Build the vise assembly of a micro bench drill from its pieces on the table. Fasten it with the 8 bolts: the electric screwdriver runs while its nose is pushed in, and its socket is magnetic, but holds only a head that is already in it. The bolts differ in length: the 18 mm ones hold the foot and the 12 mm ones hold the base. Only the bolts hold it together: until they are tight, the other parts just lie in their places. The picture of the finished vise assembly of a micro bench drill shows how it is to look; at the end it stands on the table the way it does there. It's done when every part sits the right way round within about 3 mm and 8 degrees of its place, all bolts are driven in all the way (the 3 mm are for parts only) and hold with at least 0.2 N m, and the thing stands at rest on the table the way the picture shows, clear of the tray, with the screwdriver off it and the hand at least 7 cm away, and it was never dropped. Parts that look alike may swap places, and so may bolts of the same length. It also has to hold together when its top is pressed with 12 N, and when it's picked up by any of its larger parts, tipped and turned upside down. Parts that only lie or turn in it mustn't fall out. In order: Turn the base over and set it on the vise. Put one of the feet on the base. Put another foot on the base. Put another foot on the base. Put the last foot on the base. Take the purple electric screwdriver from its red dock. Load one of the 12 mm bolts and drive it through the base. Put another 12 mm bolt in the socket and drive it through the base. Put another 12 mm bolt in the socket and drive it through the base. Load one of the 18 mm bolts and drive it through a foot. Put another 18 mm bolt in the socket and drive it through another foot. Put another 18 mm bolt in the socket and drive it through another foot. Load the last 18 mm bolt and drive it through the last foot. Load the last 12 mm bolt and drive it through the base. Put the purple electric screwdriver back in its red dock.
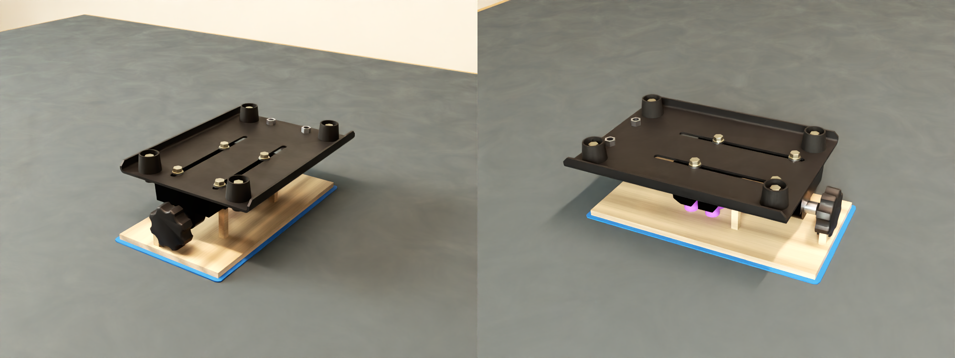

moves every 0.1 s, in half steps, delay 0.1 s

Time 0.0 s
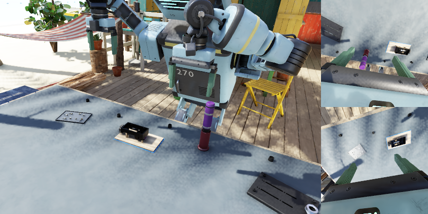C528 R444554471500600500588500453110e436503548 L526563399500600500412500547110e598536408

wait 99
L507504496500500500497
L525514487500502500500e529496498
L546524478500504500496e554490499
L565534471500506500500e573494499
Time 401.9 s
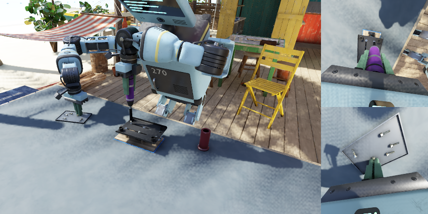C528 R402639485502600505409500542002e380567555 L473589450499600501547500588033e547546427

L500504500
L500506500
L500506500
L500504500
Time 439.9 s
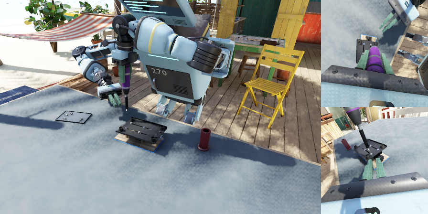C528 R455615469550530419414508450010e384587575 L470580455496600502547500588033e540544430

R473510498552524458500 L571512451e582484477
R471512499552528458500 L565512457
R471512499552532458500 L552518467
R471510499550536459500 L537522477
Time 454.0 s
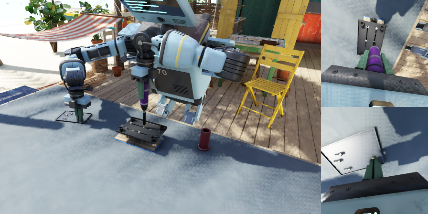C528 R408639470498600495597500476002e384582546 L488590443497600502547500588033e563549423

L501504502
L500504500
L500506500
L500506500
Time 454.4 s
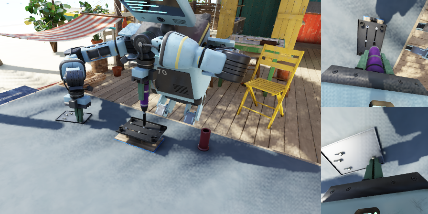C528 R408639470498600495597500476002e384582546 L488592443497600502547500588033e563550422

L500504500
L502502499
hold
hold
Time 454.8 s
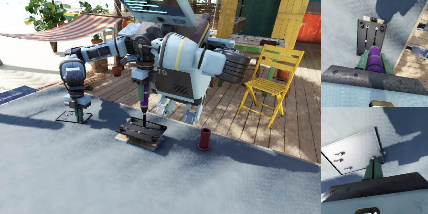C528 R408639470498600495597500476002e384582546 L488593443497600502547500588033e564550422

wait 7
L500504500
L500506500
L500508500
L500508500
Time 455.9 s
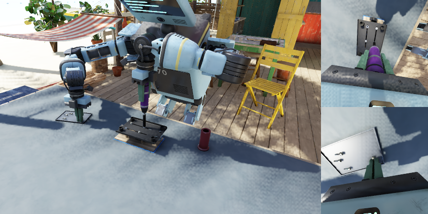C528 R408639470498600495597500476002e384582546 L488593443497600502547500588033e564551422

L500508500
L500508500
L500508500
L500508500
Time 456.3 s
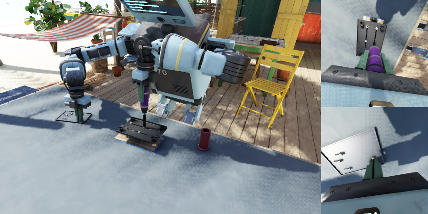C528 R408639470498600495597500476002e384582546 L488594443497600502547500588033e564551422

L500510500
hold
hold
L500508500
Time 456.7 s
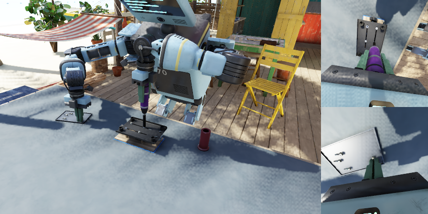C528 R408639470498600495597500476002e384582546 L488594443497600502547500588033e564551422

L500510500
hold
hold
hold
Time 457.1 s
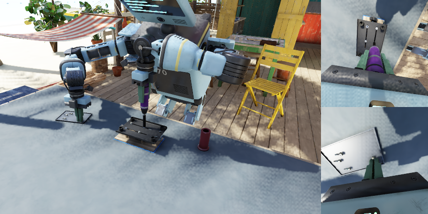C528 R408639470498600495597500476002e384582546 L488594443497600502547500588033e564551422

L500510500
hold
hold
hold
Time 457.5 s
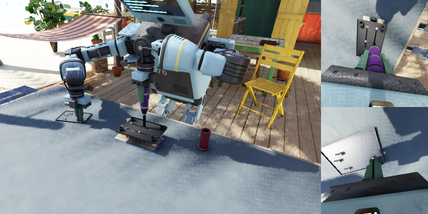C528 R408639470498600495597500476002e384582546 L488594443497600502547500588033e564551422

L500510500
hold
hold
L500510500
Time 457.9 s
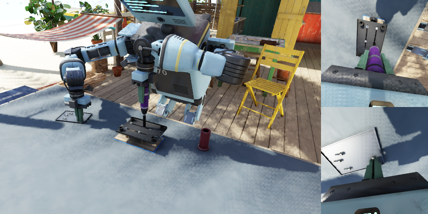C528 R408639470498600495597500476002e384582546 L488595443497600502547500588033e564551422

hold
hold
L500510500
hold
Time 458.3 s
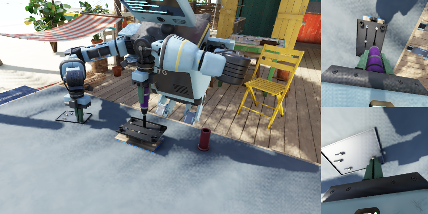C528 R408639470498600495597500476002e384582546 L488595443497600502547500588033e564551422

hold
L500510500
hold
L500510500
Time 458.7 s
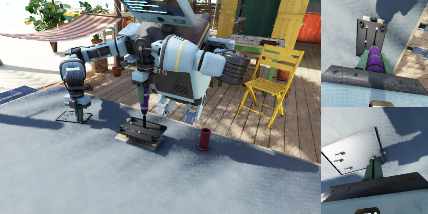C528 R408639470498600495597500476002e384582546 L488595443497600501547500588033e564552422

hold
hold
hold
hold
Le461650501
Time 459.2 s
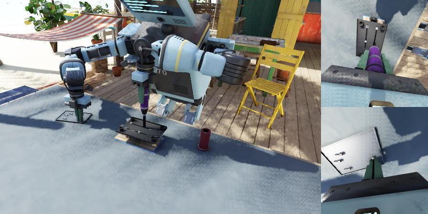C528 R408639470498600495597500476002e384582546 L488595443497600501547500588033e564552422

hold
hold
hold
hold
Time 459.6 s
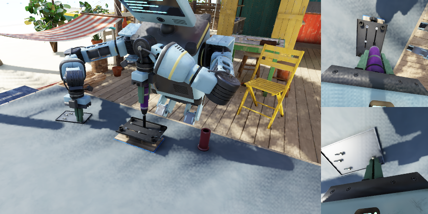C528 R408639470498600495597500476002e384582546 L488595443497600501547500588033e558570422

hold
hold
hold
hold
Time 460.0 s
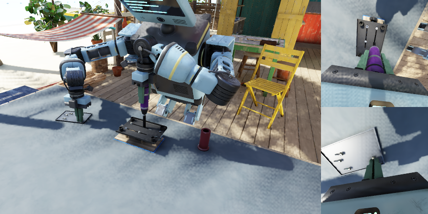C528 R408639470498600495597500476002e384582546 L488595443497600501547500588033e558570422

hold
hold
hold
hold
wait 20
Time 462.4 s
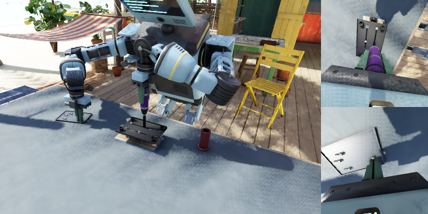C528 R408639470498600495597500476002e384582546 L488595443497600501547500588033e558570422

hold
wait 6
R500494500 L500504500
R500472500500502500500 L498480501e503466498
R507452500498508497500 L497456502e506432498
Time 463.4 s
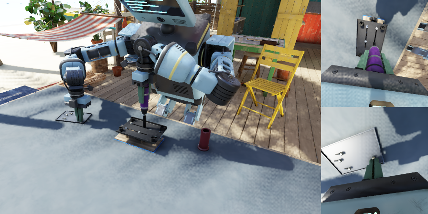C528 R408638470498600495597500476002e384582546 L488594443497600502547500588033e558570422

R527454497493526481500 L491442508e501420502
R546464495489544464500 L484444515e491420508
R558478494490554454500e496512531 L470460524e480428513
R560482490491558451500 L457472529e470430519
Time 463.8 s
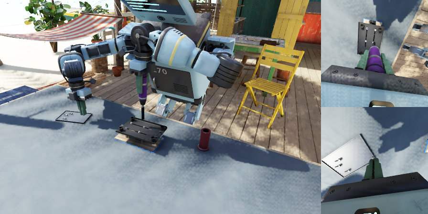C528 R415628469514598487587482454002e383579549 L486583445497600502547500588033e558554423

R563490496496556448500 L456484535e462450522
R561480492499554446500 L454478536
R562484494504552443500e501510532 L454484536
R561484492508550441500 L455484533
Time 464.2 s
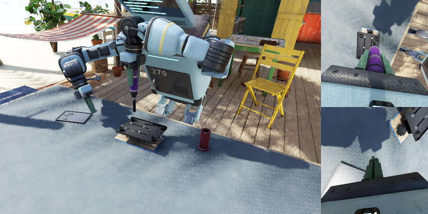C528 R429625468543586474547454425002e382584555 L476580453498600502547500588033e550543427

R560482493511546439500 L453484534
R559482496515542438500 L454486536
R558478494519538436500 L456484535
R558480494523534436500 L459484533e460484527
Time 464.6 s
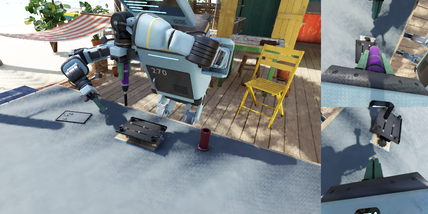C528 R442621467567564462496452412002e383587561 L465577460498600502547500588033e538540433

R555480494524528437500 L467488526501500502500
R552480496524524440500 L477490519
R546484497523518446500 L488496510
R536486496519512455500
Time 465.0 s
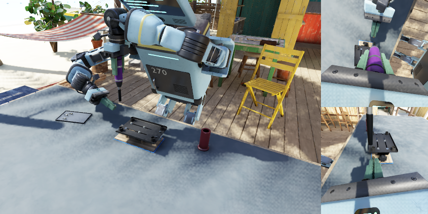C528 R454617466582536456460480410002e385593563 L459574465497600502547499588033e531538437

R527490497515508464500 L500498500
R519492500511504476500
R510496501504502488500
hold
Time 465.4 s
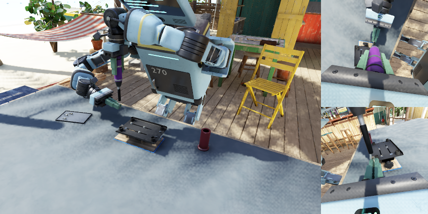C528 R459615465586521454453500412002e388599564 L459574466497600502547500588033e531538438

hold
hold
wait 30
L500504500
L499510498
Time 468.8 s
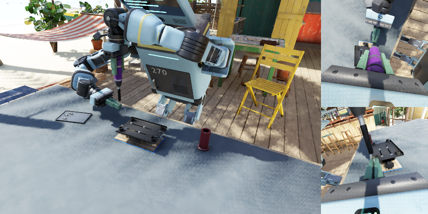C528 R459615465586520454453500412002e388600564 L459575466497600502547500588033e531538438

L499512498
L500510500
L501508502
L500506500
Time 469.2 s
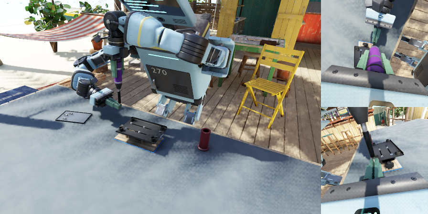C528 R459615465586520454453500412002e388600564 L459577465497600502547499588033e530539437

L500504500
L500504500
L500506500
L500508500
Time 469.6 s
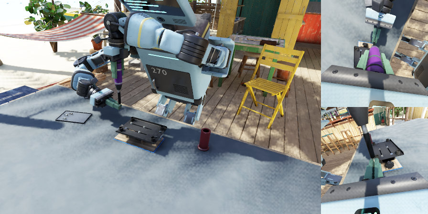C528 R459615465586521454453500412002e388600564 L459578465497600502547500588033e531540437

L500510500
L500510500
R502494499
hold
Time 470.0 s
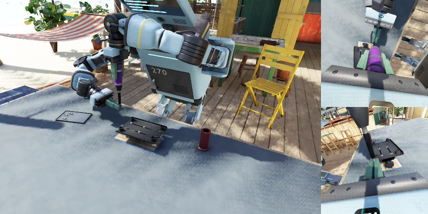C528 R459615465586521454453500412002e388600564 L459579465497600502547500588033e531540437

hold
hold
hold
hold
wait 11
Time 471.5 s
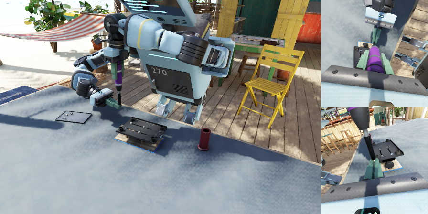C528 R459615465586521454453500412002e388600564 L459580465497600502547500588033e530540437

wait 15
R500498500500500500514
R500498500500500500509
L500500500
L500494500
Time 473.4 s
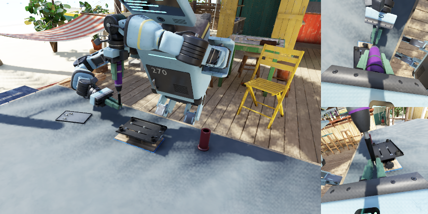C528 R459615465586521454453500412011e388599564 L459580465497600502547500588033e530541437

hold
L501494502
hold
hold
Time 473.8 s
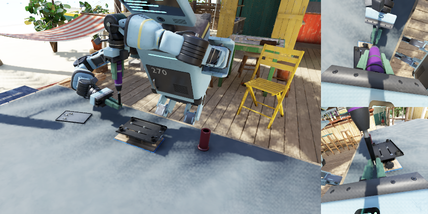C528 R459615465586520454453500412011e388600564 L459579465497600502547500588033e531541437

L500496500
L514494491
L533490481e532492483
R488500507 L548492463
R467502516502500503500 L555496444
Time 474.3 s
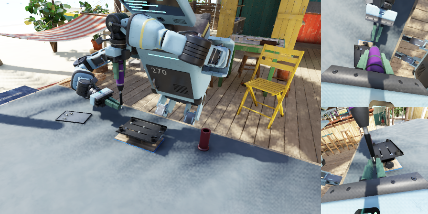C528 R459615465586521454453500412011e388599564 L462578464497600502547500588033e534540435

R442510520506498517500 L557500433
R420516520513498536500 L559498428
R410520519518498550500 L559498425e569506475
R404522520521496555500 L560498427
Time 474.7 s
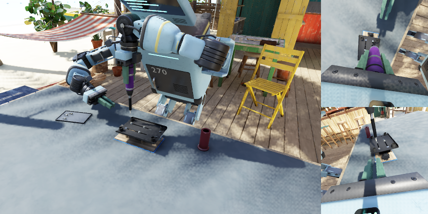C528 R447617469583535456454498411011e385592568 L474578450497600502547500588033e548542428

R402522521521496555500 L560498427
R398522522523496556504 L560500427
R396522523523494556500 L558500430e562508489
R398520522523492556500 L554500435e559498496
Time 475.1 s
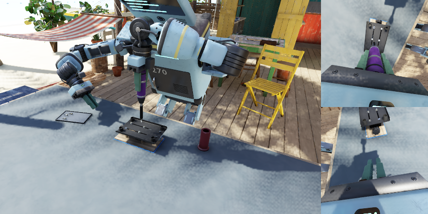C528 R426622474561572467458494409013e382582568 L488578433497600502547499588033e563545423

R396518523525492555497e492478476 L545506443e552488500
R397518524525492555500 L534512457
R398512522524492553500 L521514473
R405516522525492551500 L508528490
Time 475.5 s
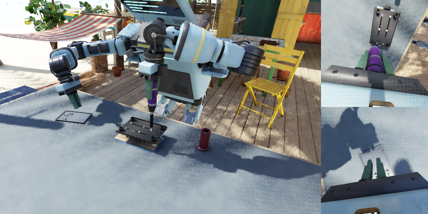C528 R403625479527595484465494406012e381576564 L498580421497600502547500588033e574544423

R424518517521494541500 L500520500
R446524512516494530500
R469530508509496518500
R489532502 L500496500
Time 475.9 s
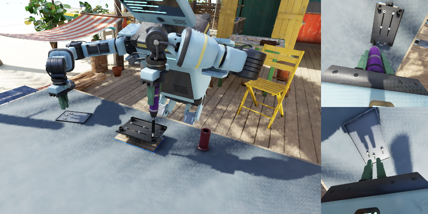C528 R385629483498600500470499404012e381576560 L499584419497600502547499588033e575547422

R500522500
R502508499
hold
hold
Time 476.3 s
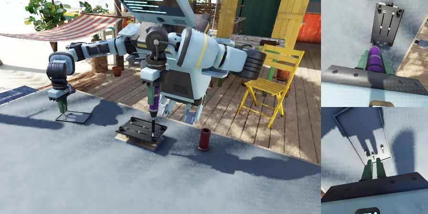C528 R384634483495600501471500404012e381578559 L499584419497600502547500588033e575547422

hold
hold
hold
hold
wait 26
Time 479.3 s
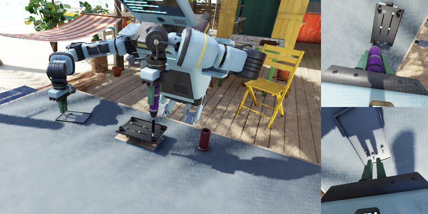C528 R384634483495600501471500404012e381578559 L499584419497600502547500588033e575547422

hold
hold
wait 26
R500502500500500500497
R501504502500504500500 L500500500
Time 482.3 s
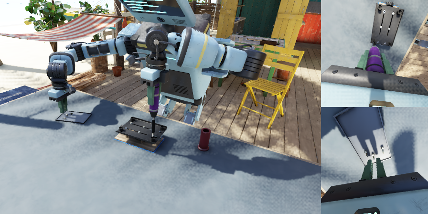C528 R384634483495600501471500404012e381578559 L499584419497600502547500588033e575547422

R501508502502508499500 L502504499
R501508502e499496498 L502506499
R501510502 L500506500e503496501
R500508500 L498504501
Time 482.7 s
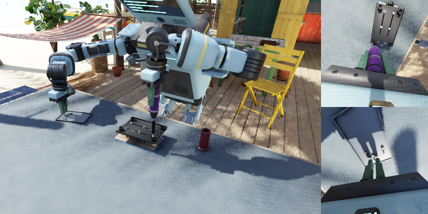C528 R384635483495600502468501405008e381578559 L499585419497600502547500588033e576547422

R500510500 L498500501
R500510500 L500504500
R500508500
R500506500
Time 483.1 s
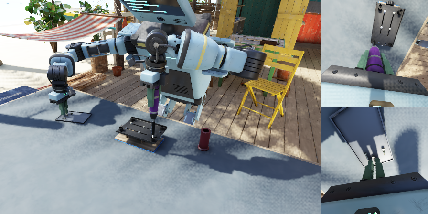C528 R384637483495600502468501405008e381577559 L499586419497600502547500588033e576547422

R500504500 L501498502
R500504500
R500504500
R500504500
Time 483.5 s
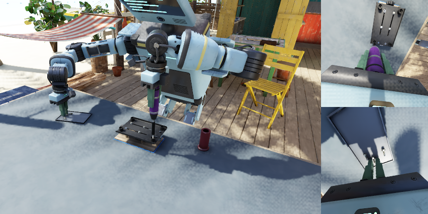C528 R384639483495600502468501405008e381578559 L499587419497600502547500588033e576547422

R500504500
R500504500
hold
R500500500
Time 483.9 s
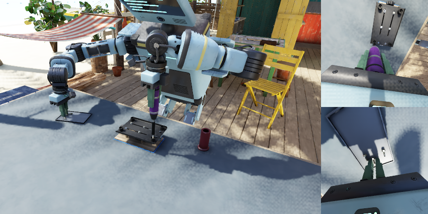C528 R384639483495600502468501405008e381578559 L499587419497600502547500588033e576547422

hold
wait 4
R500500500500500500492
hold
hold
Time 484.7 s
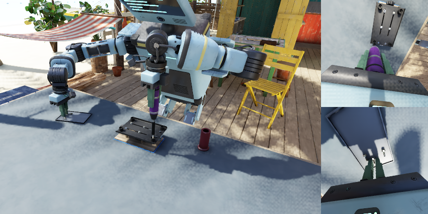C528 R384639483495600502468501405003e381578558 L499587419497600502547500588033e576547422

hold
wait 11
L500500500
L500502500
L500504500
